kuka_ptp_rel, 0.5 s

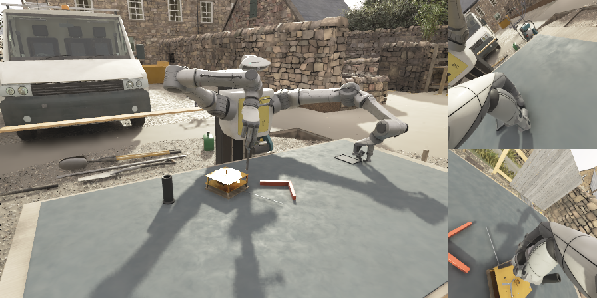R joints 112 79 -93 108 -103 89 -104, 582 -324 195, -6 -16 -99, 87 -48 2, 20, tips 15 26 133, 26 63 136, 6 61 136, -12 47 60. L joints 91 55 -113 57 -53 104 8, 611 357 5, 0 0 -100, 100 -4 0, 1, tips 18 -38 122, 19 -63 123, 7 -47 80, -11 -44 71. Torso joints 509. Base. Camera 1468 -893 549, -84 43 -33, 46 89 -1

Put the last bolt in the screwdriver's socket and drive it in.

R: GRIP(4.7)
R: SET_middle({middle_x 0.1, middle_y -0.3, middle_z -0.7})
L: GRIP(1.7)
